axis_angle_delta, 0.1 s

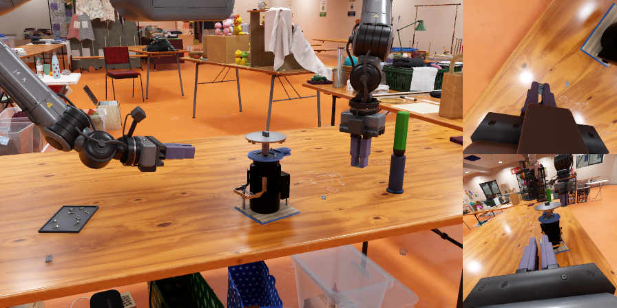R 258 -120 938, 12 98 -15, 99 -13 0, 12. L 463 247 898, 0 0 -100, -96 -30 0, 11. Base. Camera 1160 -602 1236, -79 53 -29, 56 83 -1

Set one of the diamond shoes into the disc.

right position: 0.1 0.0 3.6; rotation: 0.99 -0.13 0.08 0.2
left position: 0.0 0.0 3.6; rotation: 0.28 0.52 0.81 0.1; gripper: 0.0
base: 0.0 0.0 0.0
